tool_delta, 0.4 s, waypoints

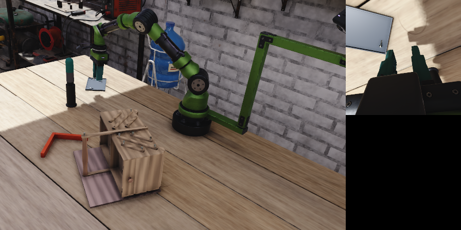R -290 616 1404, -4 100 -6, 55 -3 -83, 29. Camera 708, 6 49 87, 99 -12 0

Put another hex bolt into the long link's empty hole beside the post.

R555376542512504552500
